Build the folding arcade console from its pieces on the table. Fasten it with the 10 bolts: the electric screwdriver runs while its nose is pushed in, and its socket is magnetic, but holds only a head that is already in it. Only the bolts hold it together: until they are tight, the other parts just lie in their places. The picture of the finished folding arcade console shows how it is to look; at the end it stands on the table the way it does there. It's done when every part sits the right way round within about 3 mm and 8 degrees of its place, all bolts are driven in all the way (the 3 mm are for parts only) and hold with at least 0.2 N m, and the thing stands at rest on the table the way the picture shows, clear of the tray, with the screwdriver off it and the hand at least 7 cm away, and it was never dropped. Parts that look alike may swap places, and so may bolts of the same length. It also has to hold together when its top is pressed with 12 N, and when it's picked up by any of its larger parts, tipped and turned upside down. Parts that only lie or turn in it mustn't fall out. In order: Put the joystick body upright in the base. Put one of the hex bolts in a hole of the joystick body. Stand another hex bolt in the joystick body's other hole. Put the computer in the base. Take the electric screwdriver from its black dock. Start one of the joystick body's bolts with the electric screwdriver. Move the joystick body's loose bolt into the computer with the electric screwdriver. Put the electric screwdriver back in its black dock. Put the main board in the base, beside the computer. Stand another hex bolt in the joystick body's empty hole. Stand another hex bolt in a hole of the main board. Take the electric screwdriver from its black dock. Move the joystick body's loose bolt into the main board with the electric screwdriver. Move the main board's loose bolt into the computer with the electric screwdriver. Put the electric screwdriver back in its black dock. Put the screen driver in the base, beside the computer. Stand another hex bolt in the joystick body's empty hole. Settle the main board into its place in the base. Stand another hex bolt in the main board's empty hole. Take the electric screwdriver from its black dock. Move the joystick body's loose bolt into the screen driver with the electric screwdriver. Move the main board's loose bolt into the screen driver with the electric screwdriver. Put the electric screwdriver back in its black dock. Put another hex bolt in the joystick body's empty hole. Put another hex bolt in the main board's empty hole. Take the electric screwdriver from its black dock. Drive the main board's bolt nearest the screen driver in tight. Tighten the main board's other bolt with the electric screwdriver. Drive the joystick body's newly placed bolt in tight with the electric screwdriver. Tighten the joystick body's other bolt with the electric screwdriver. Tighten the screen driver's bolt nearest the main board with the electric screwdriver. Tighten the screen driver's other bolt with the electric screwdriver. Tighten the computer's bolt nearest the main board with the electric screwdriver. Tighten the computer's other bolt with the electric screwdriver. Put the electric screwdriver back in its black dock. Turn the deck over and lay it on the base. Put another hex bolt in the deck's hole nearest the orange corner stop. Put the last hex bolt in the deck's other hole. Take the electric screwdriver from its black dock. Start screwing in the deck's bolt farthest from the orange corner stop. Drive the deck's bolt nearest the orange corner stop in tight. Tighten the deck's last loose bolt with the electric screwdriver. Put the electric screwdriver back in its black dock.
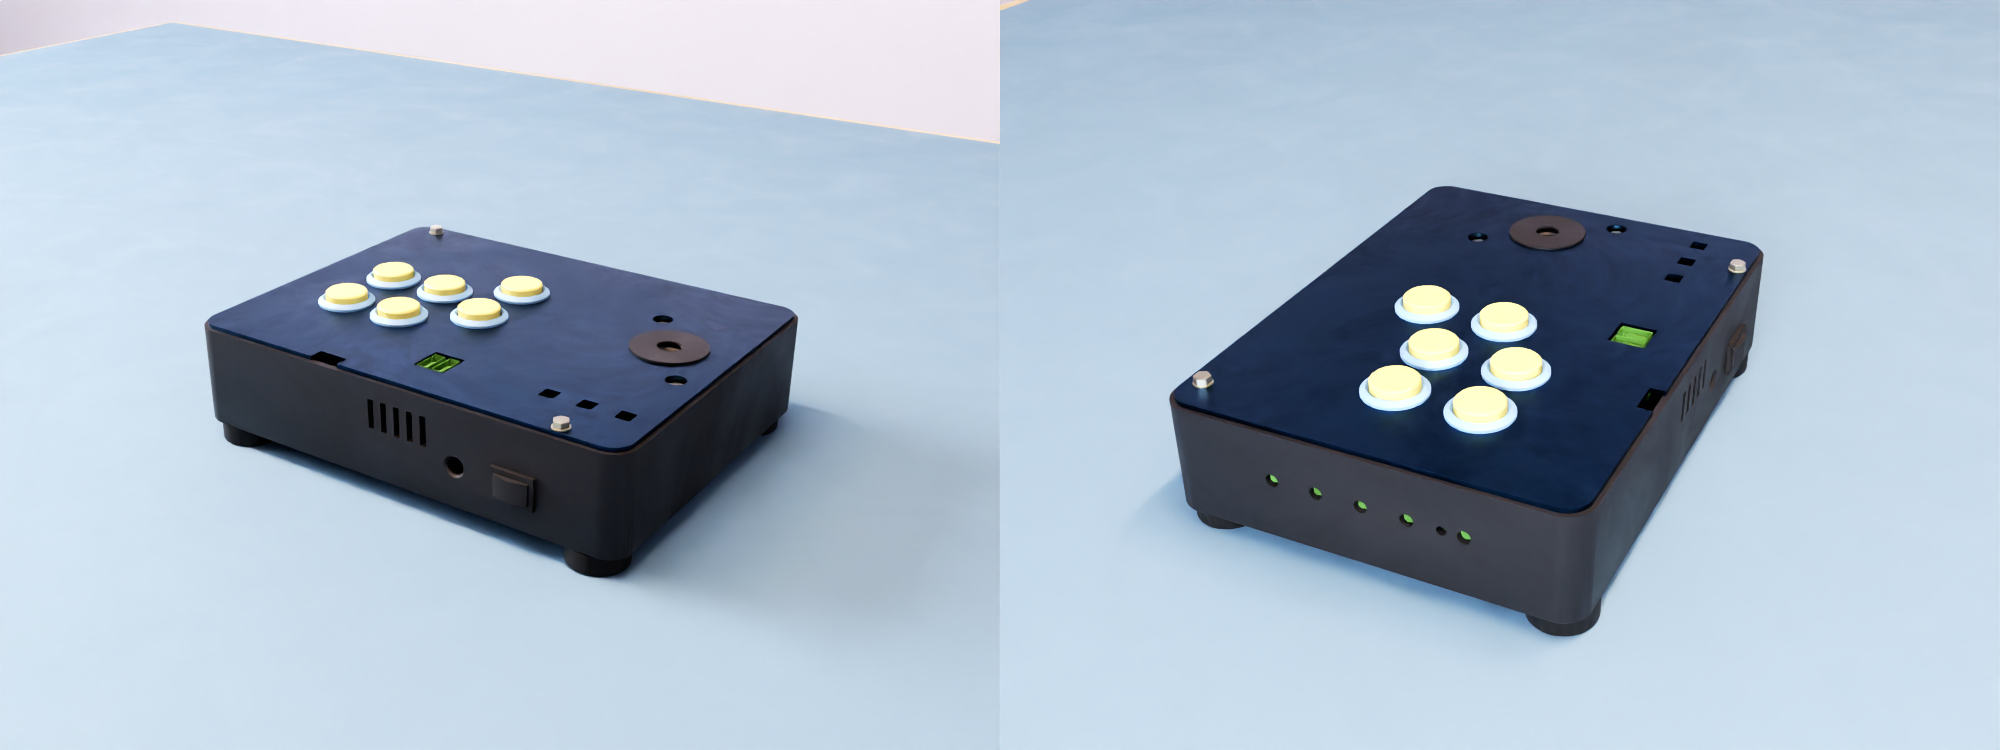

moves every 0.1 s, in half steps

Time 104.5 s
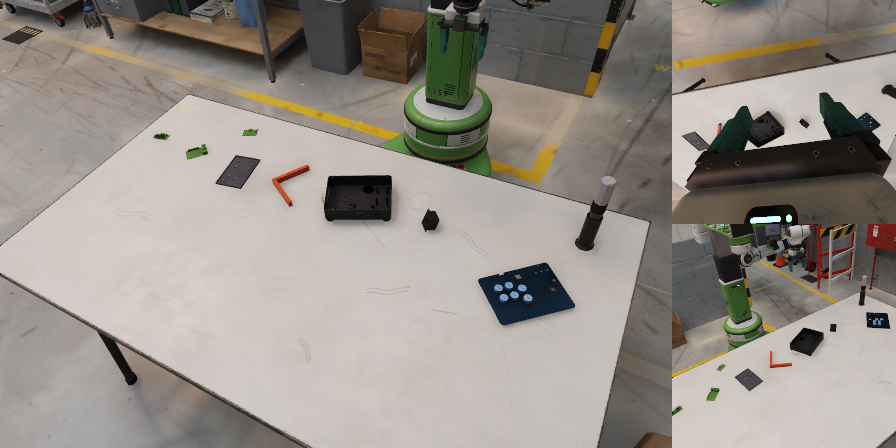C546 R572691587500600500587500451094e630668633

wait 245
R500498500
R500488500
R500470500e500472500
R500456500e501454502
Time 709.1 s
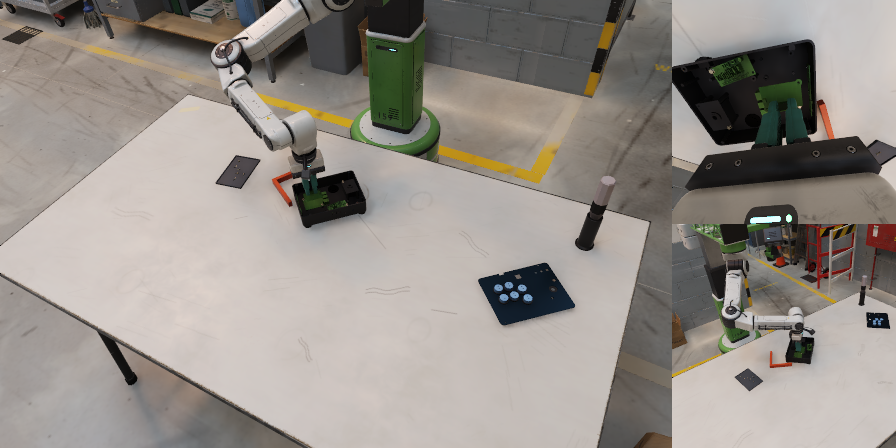C546 R461765536500600500404500472012e408689599

R527502452500496500500
R519512470500496500500
R507516487
R501510497
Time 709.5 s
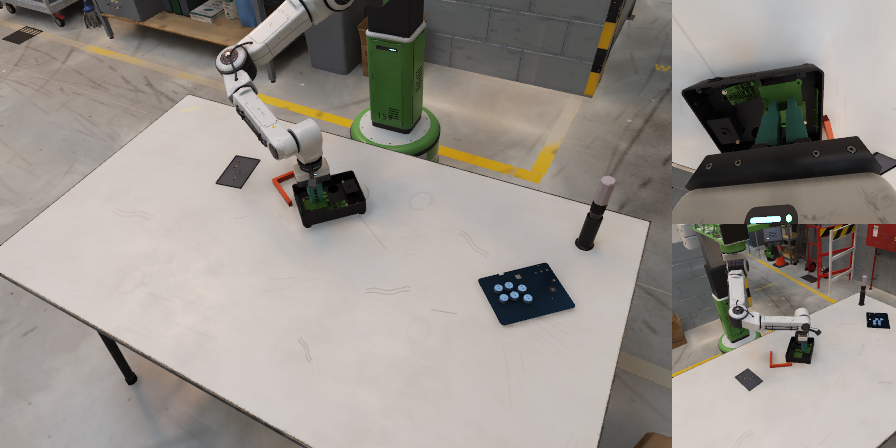C546 R464768530500600500404500471012e413690593

hold
R500500500
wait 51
R501500502
R494510505498502501500
R488524506497506499500
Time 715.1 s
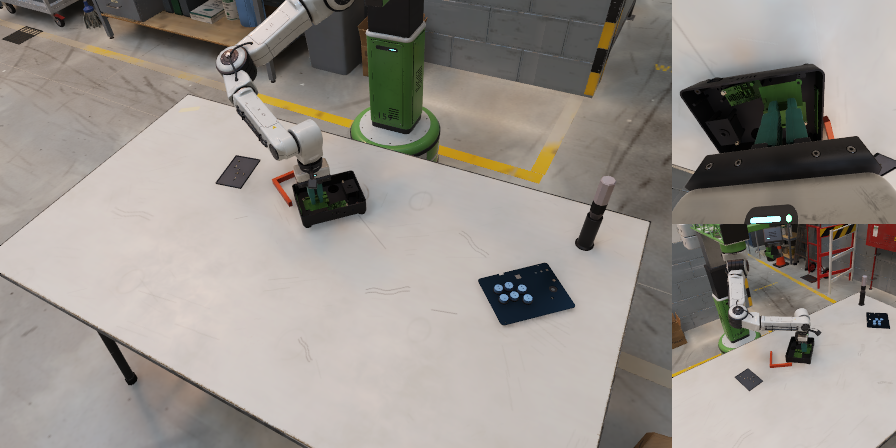C546 R463769530500600499404500471012e412691593

R489536505
R496544502
R500538500
R501526497
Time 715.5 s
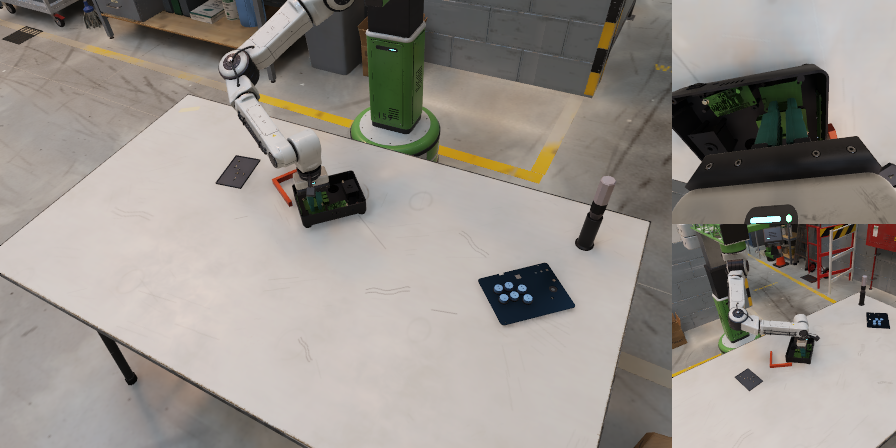C546 R462777531501600498404500473012e413695595

R499512498
R502504499
R500502500
hold
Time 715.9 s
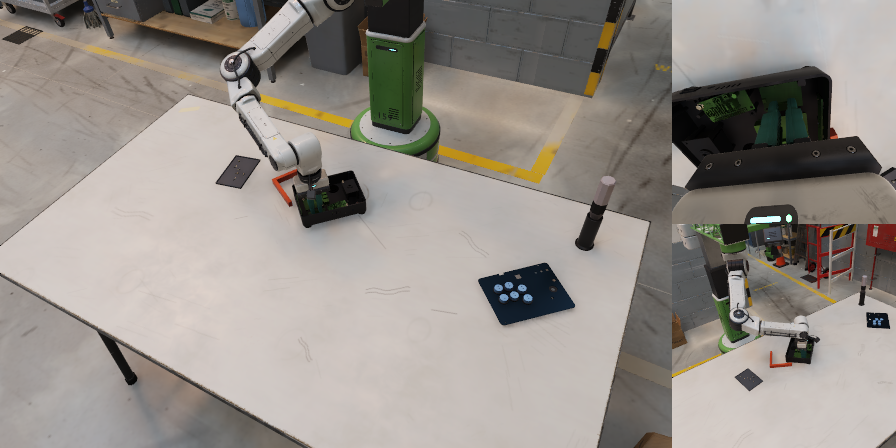C546 R462779531501600498404500473012e414696595

R500502500
hold
R500502500
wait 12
R500502500500500500515
R500502500500500500506
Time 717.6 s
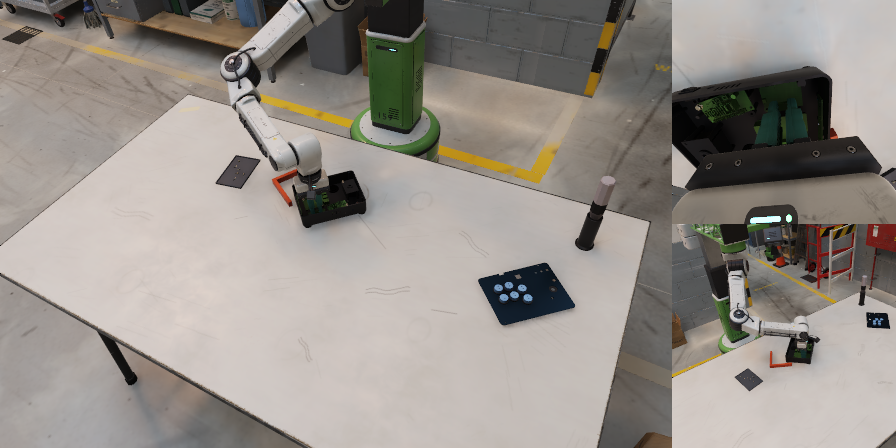C546 R462779531501600498404500473012e414696595

hold
hold
hold
hold
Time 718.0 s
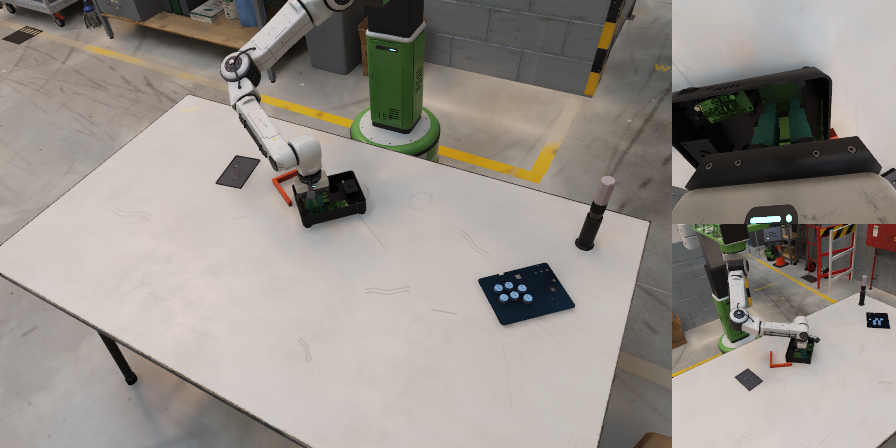C546 R462779531501600498404500473018e414696595

hold
hold
hold
hold
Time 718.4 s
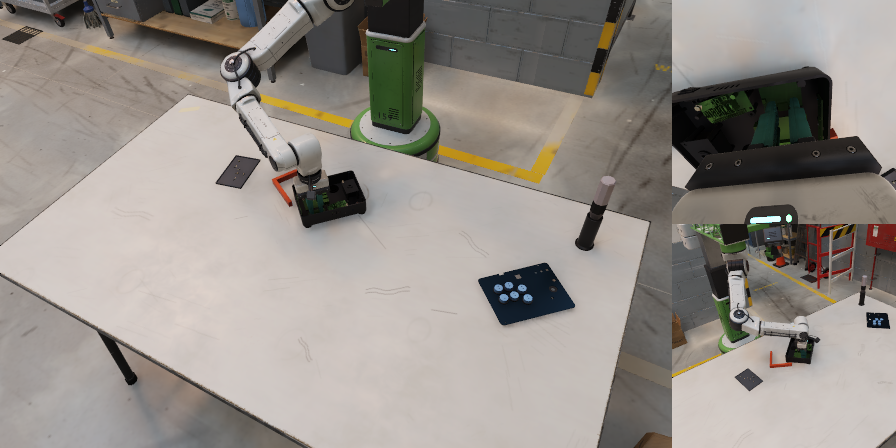C546 R462779531501600498404500473018e414696595

hold
hold
hold
hold
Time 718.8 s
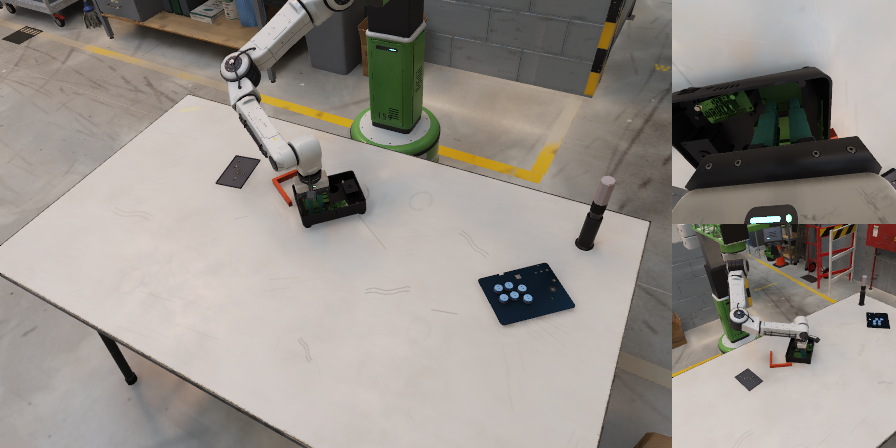C546 R462779531501600498404500473018e414696595

hold
hold
hold
hold
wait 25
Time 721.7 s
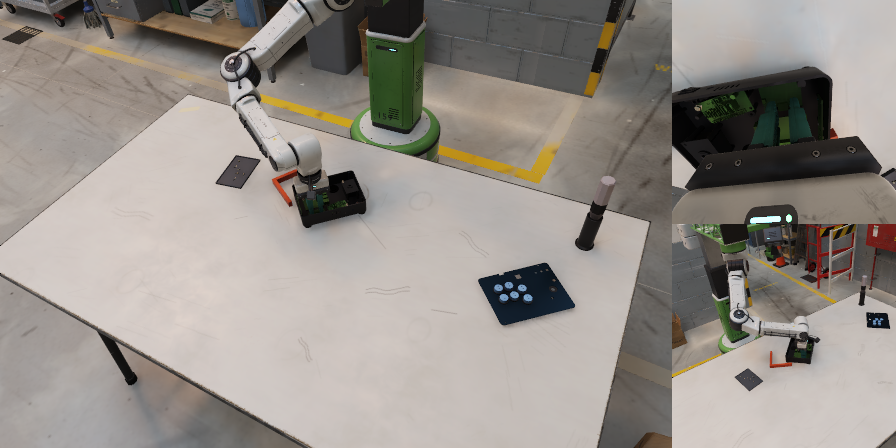C546 R462779531501600498404500473018e414696595

hold
hold
hold
hold
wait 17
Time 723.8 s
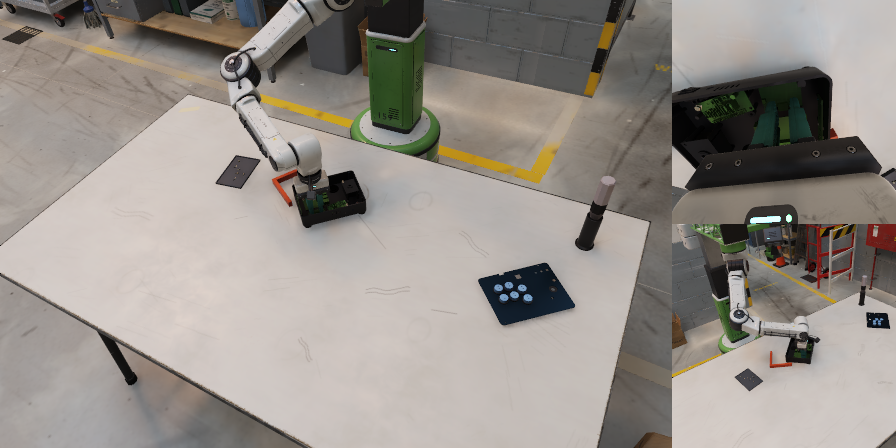C546 R462779531501600498404500473018e414696595

hold
hold
hold
hold
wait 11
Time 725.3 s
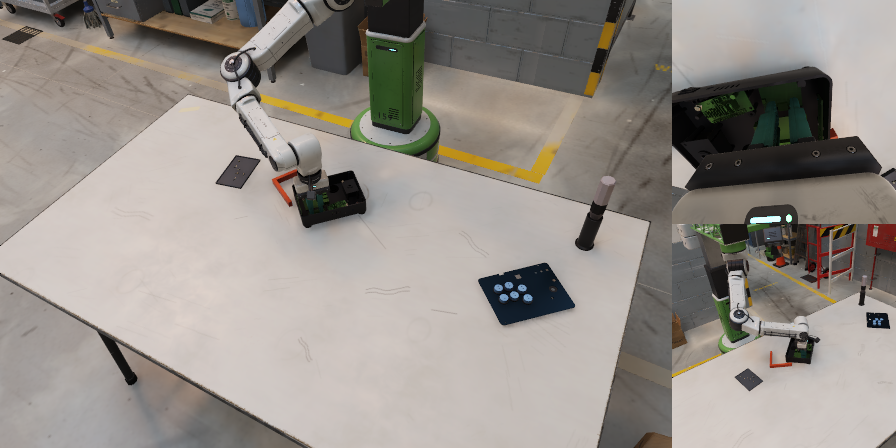C546 R462779531501600498404500473018e414696595

hold
hold
hold
hold
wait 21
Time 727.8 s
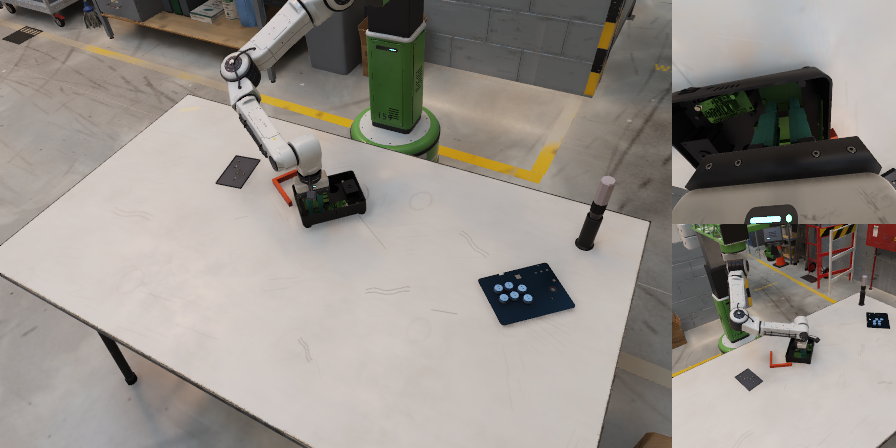C546 R462779531501600498404500473018e414696595

R500492500
R500476500e496494502
R499460498
R500450500
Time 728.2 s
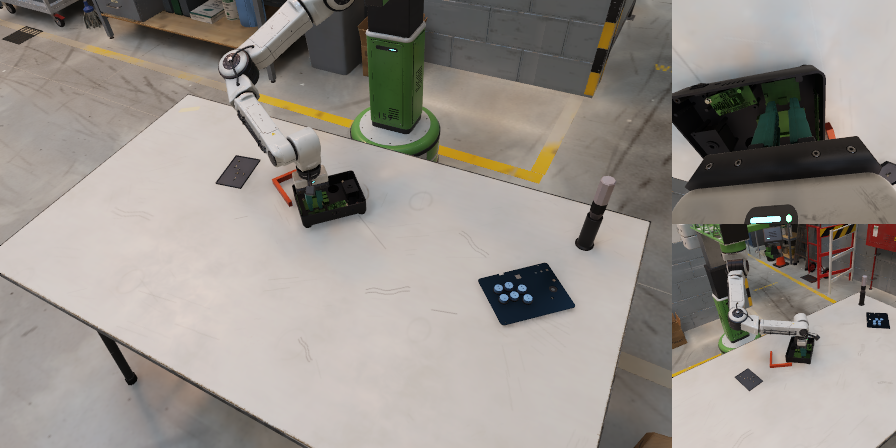C546 R462773530501600498404500473018e413694595

R492448506503508501500
R480450517507524501500
R470464524512536501504
R465484529513544500500
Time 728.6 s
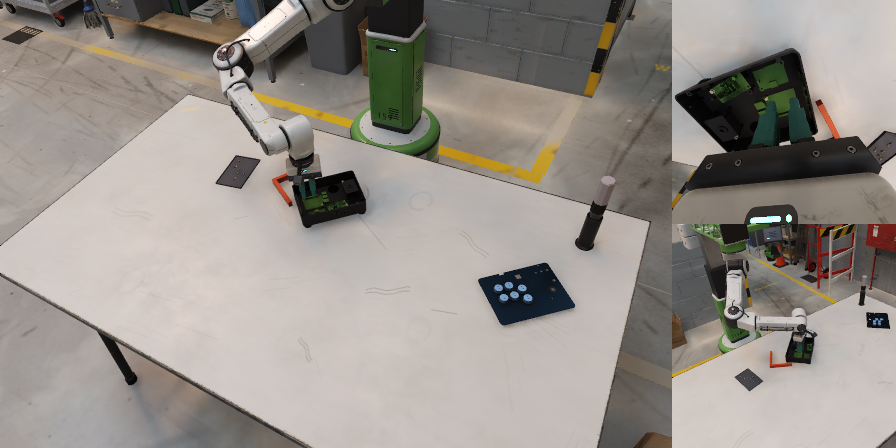C546 R457764534500600504400501492018e410689597

R462500531514548502500
R459508534518552504500
R455512539520556508500
R453514544519560511500e493514526
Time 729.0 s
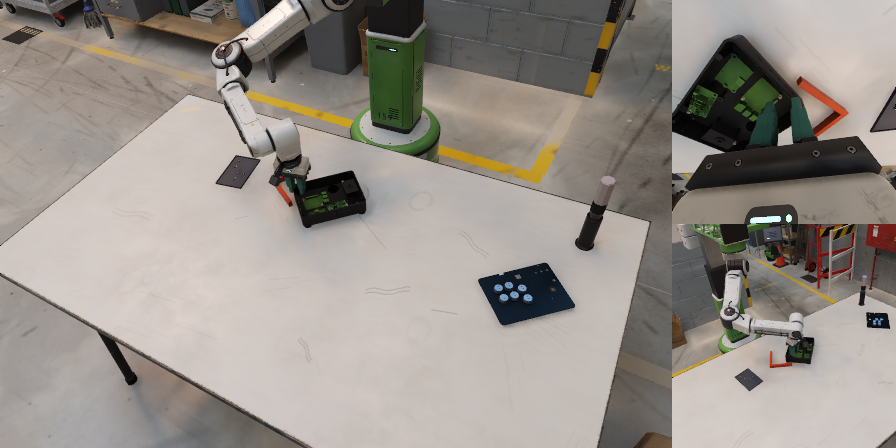C546 R448766542501599516405495532022e408690601

R451512545518560513500
R451508545519560515500
R452504547519560515500
R452504547520560517500
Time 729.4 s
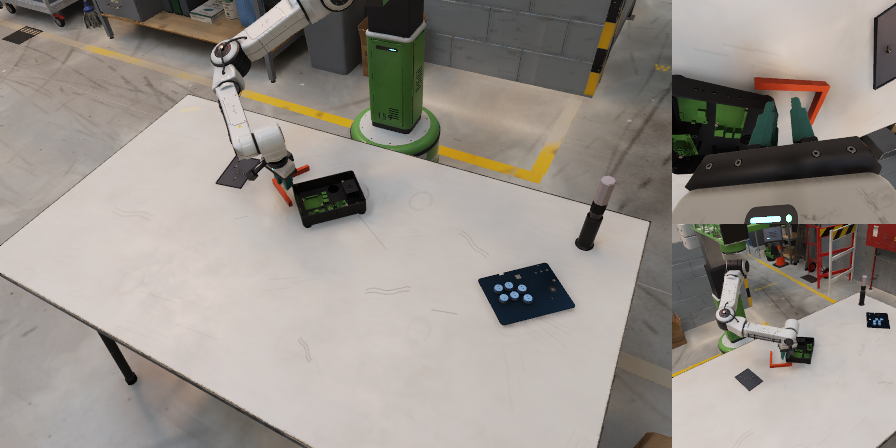C546 R437768552501596529430479568022e406692607

R453506549520558521500
R454506550521558523500
R454504550519558524500
R455504548518556527500e491486513
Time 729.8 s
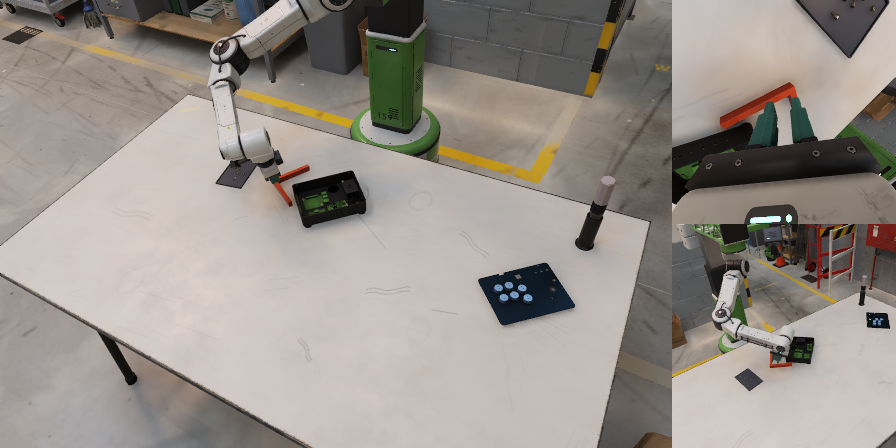C546 R428769562501590543470459586022e404693612

R455504548519554529500
R455504548520554530500e490478503
R456502547519554533500e490474498
R458500546518552536500
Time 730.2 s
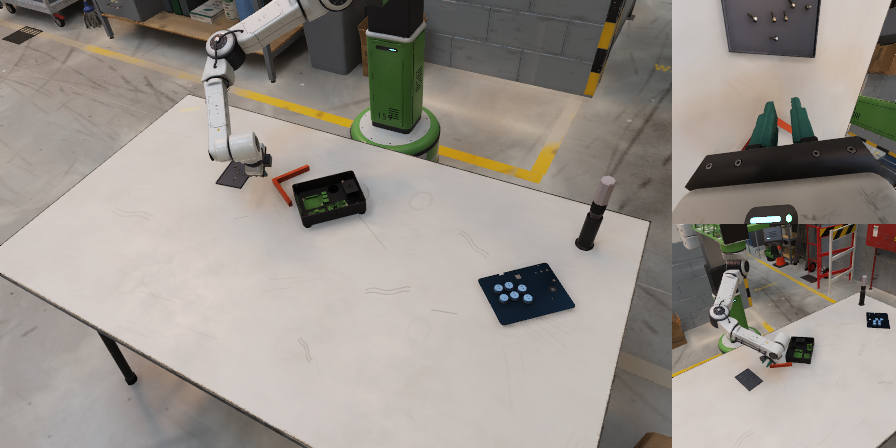C546 R418770572500583555516446582022e402688614

R459500548518550536500e495484503
R460502549519550537500e495480498
R460500545520548539500
R461500542519548542500
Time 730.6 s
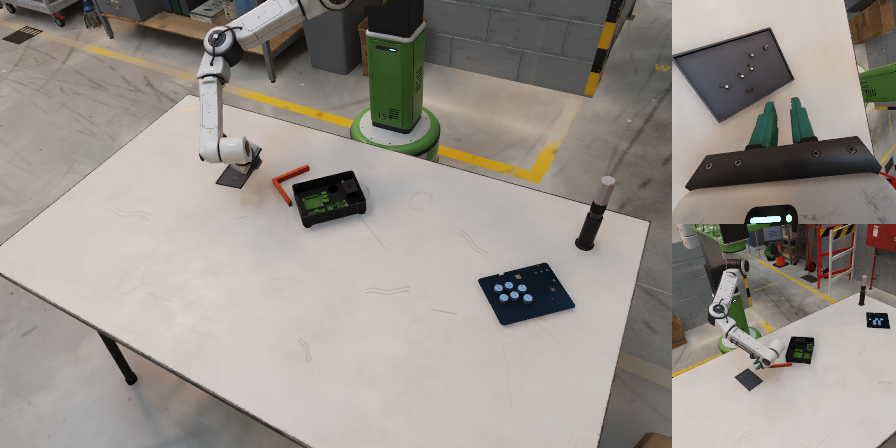C546 R409771582500575567558446561022e401685614

R463502541519546542500
R461502542520544544500
R463504541519542546500
R464504543517540547500
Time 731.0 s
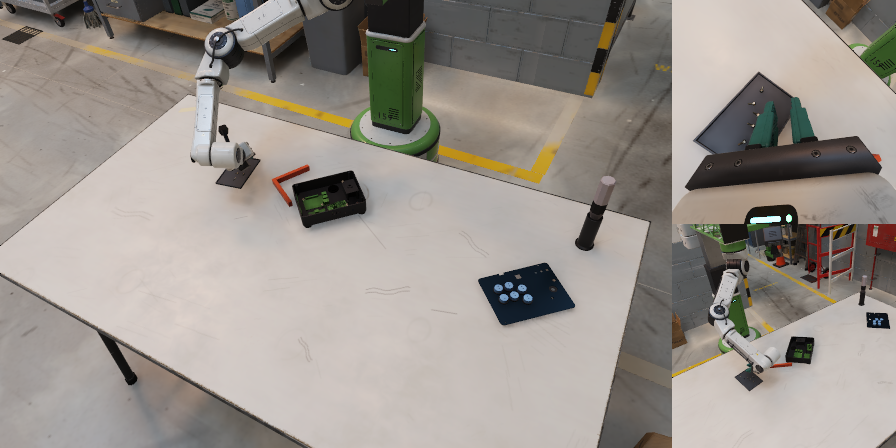C546 R401771591500565576589465529022e401686614

R467504541516536546500
R471504535516530541500
R476506528514524536500
R480508523511520530500
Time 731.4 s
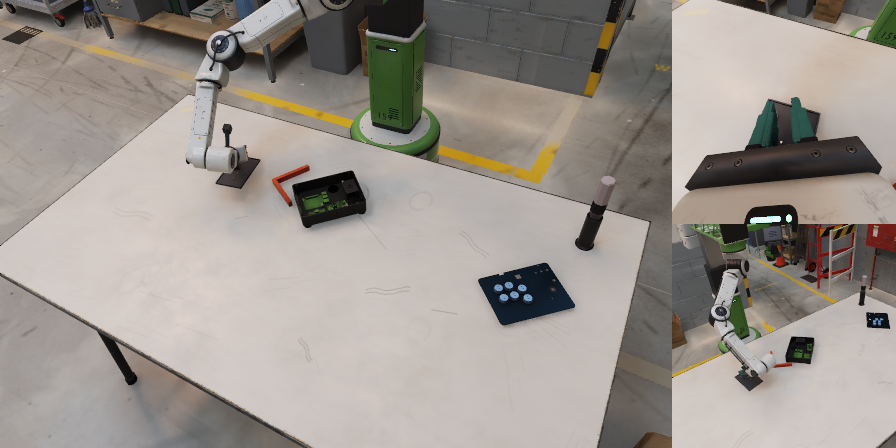C546 R395773599500556583599491506022e402688614

R484514517507516523500
R491520509505508513500
R496516504503502505500
R499508503501500502500
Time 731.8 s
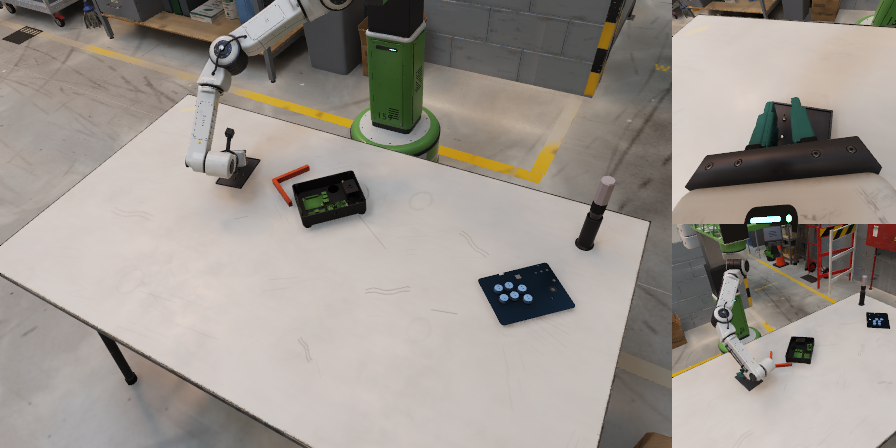C546 R393776600500553585600500500022e404691613

hold
hold
hold
R500498500
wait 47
R500496500
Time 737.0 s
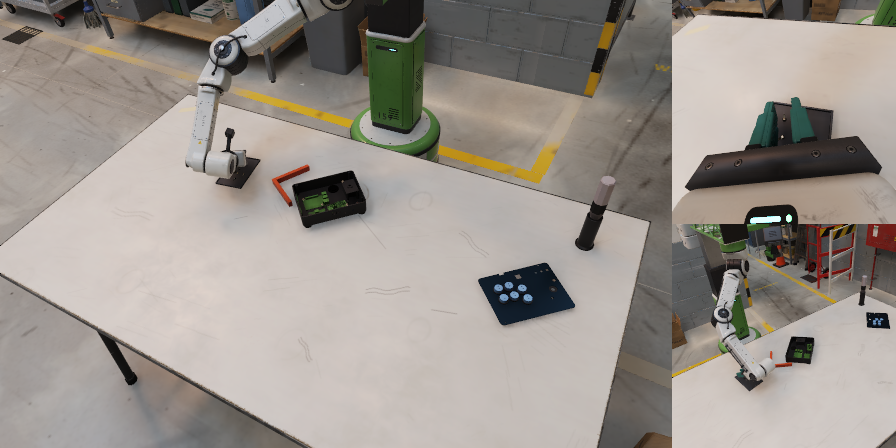C546 R393776601500553585600500501022e404691613

R499484498497496499500
R500468496494490496500
R497450490486474494500
R497438486477458489500
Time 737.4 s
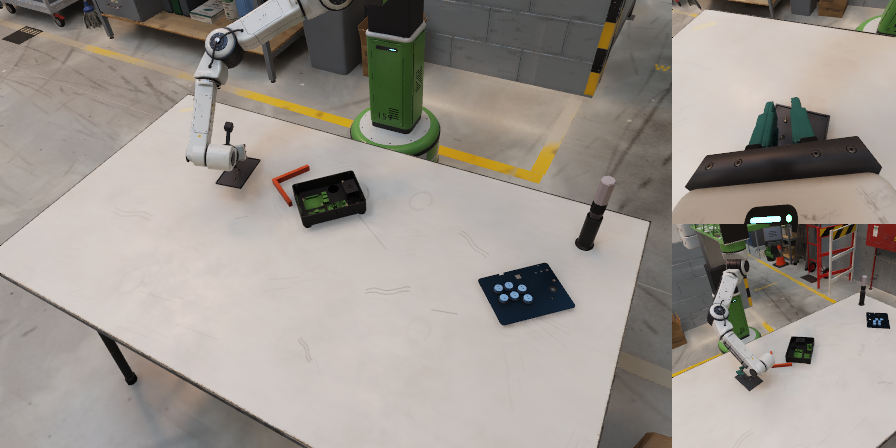C546 R393770599493558581599498510022e400684616

R496432484477450489500
R497436481480448492500
R498448479484446495500e484436526
R499464480487446497500
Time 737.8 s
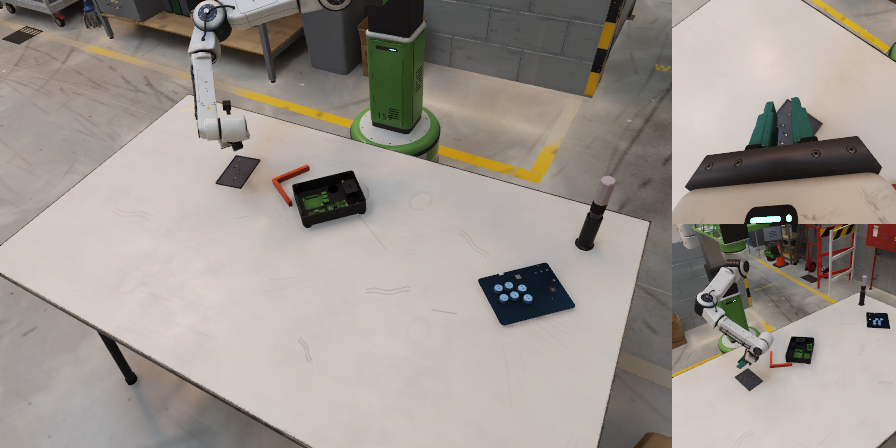C546 R392757595468570563588496548022e395668623

R499486480491446500500
R497502477496444504500
R499524476499444507500
R501540475501444511500e505522479
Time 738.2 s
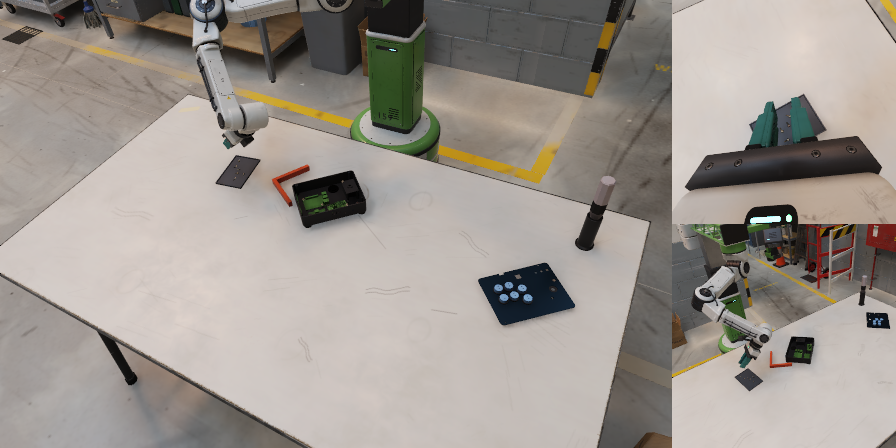C546 R392757591444572542561501579022e395662622

R502554477505446515500e509548478
R502562477507446519500
R503562479508454521500
R503556485508464516500
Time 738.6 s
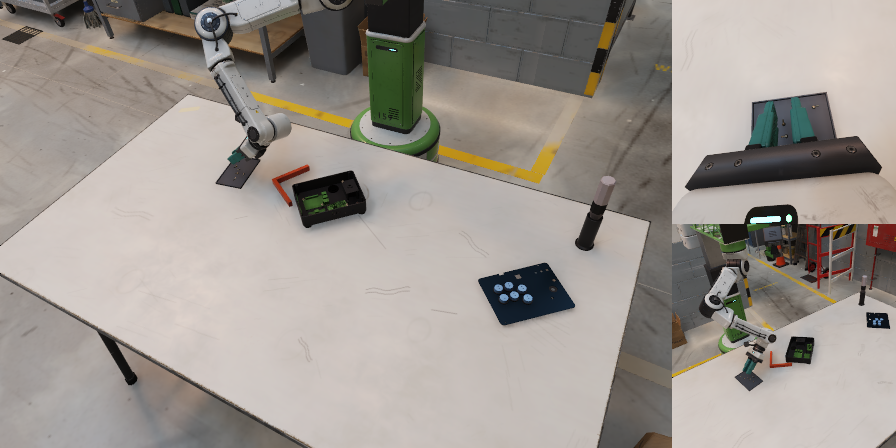C546 R392770586424562520526501596022e398672614

R501540493505480511500
R500528500503492505500
R500516500
hold
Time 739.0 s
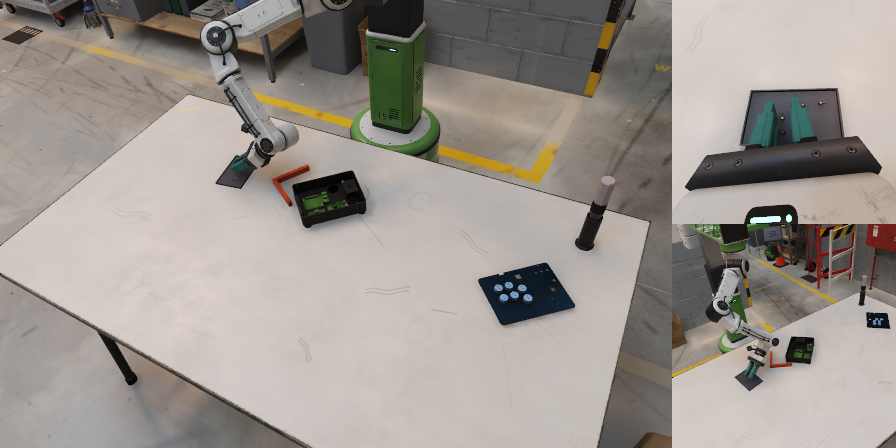C546 R392776585419557514517500599022e400678610

hold
hold
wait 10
R500500500500500500492
R498504496500502500500
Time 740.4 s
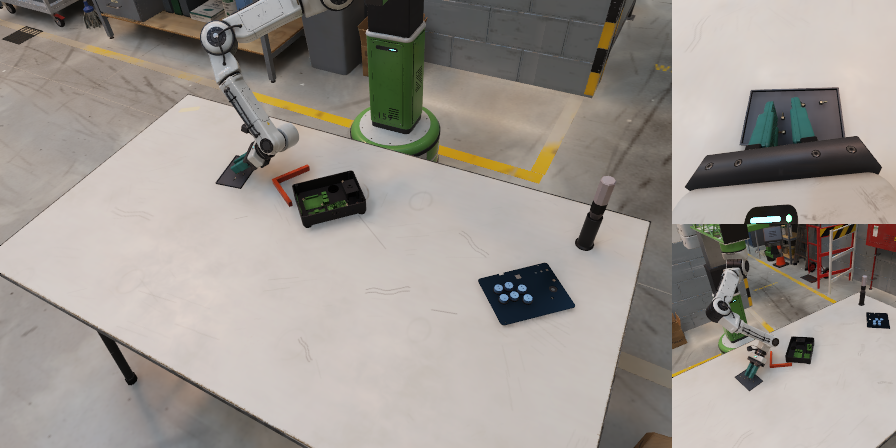C546 R392777585419557514517500598022e400678610

R496510493500504500500
R498514492
R500512496500502500500
R499508498
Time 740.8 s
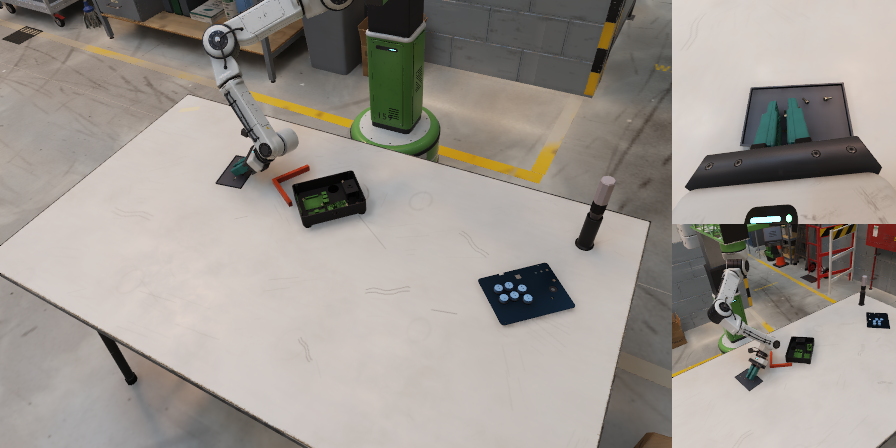C546 R392779583420557516520500598014e401680610

R499504498
R499504498
R499502498500500500503
hold
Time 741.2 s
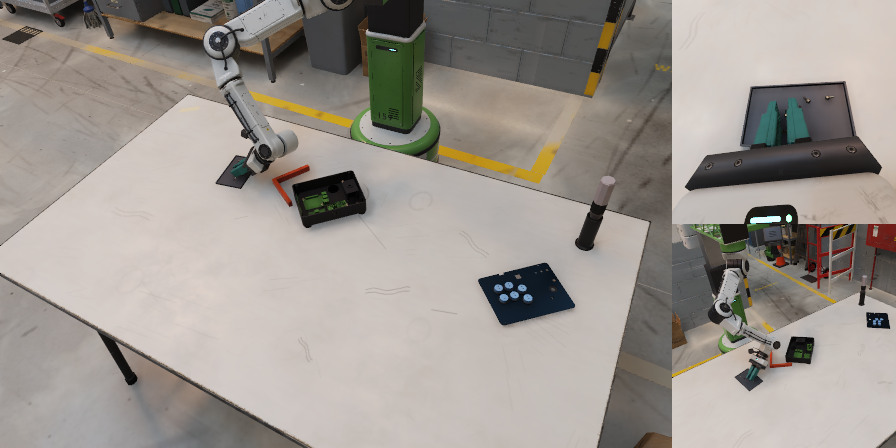C546 R391780583420557516520500598014e401681609

R500500500499500498494
hold
R501500502500500500500
R500500500500500500493
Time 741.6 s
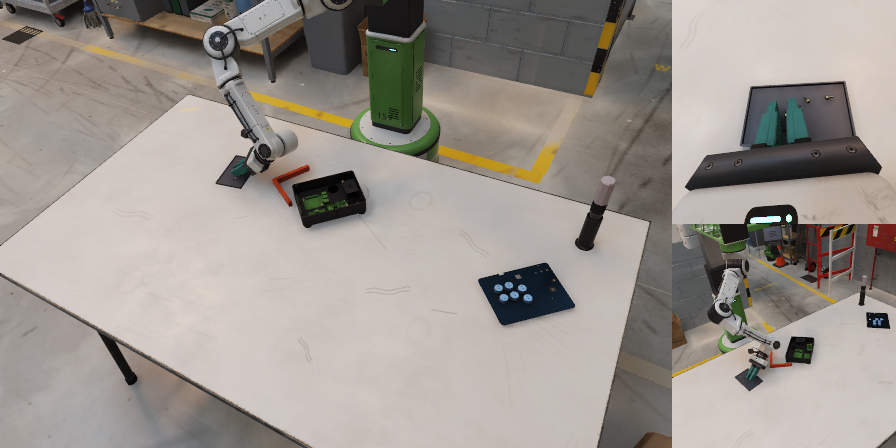C546 R392780583420558516520500598008e401681610

R500500500500500500494
R500500500500500500497
hold
hold
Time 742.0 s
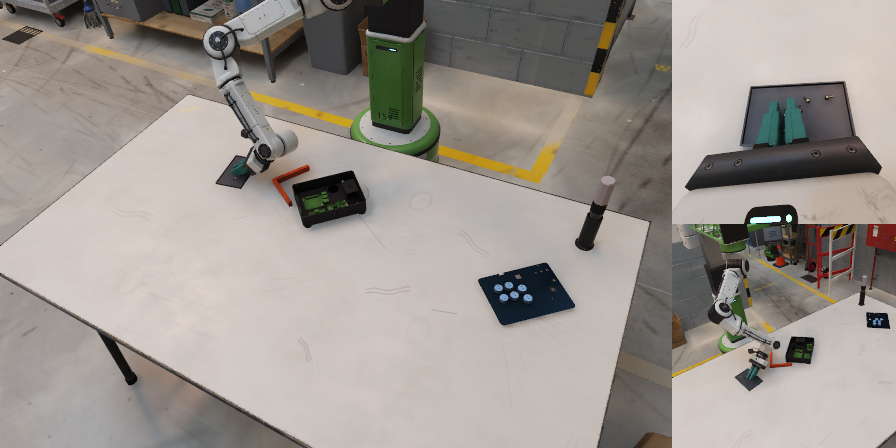C546 R392780583420558516520500598007e401681610

R500500500500500500496
R500500500500500500497
hold
hold
hold
